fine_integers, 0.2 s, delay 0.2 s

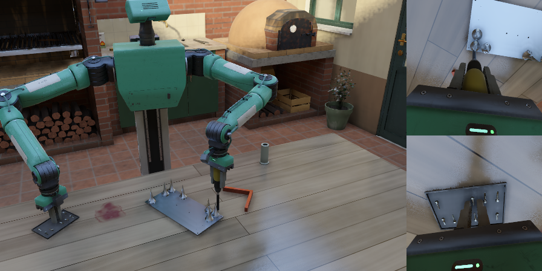R 531 -452 775, 0 0 -100, -74 67 0, 12. L 665 167 915, 0 -1 -100, -85 -53 0, 34. Base. Camera 1768 -149 1637, -88 21 -42, 24 97 -2
53129,-45161,77501,-12748,28709,11,1184,66484,16672,91504,27375,-15208,162,3407,0,0,0

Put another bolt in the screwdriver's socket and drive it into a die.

53053,-45191,77293,-12750,28715,29,0,66508,16551,91375,27394,-15216,159,40,5,1,3
